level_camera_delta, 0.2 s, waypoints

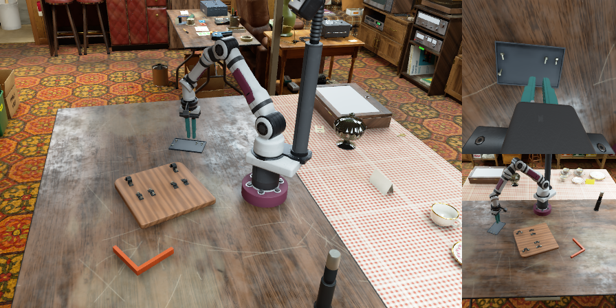R -143 866 1553, 3 100 7, 98 -2 -18, 12. Camera 932, 2 52 85, 100 -3 0

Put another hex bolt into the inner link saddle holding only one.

R517517528494511503500
